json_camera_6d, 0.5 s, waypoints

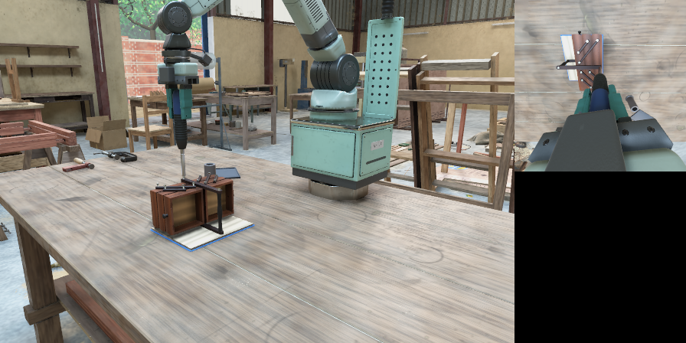R -194 -146 948, 1 97 25, -83 -13 55, 31. Camera 389, -1 -97 -26
{"arm": {"position": [-0.194, -0.146, 0.948], "rotation": [-0.562, 0.217, -0.798, -0.827, -0.133, 0.546], "gripper": 0.031}}

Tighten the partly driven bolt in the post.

{"arm": {"position": [-0.194, -0.144, 0.949], "rotation": [-0.555, 0.218, -0.803, -0.832, -0.131, 0.540], "gripper": 0.000}}
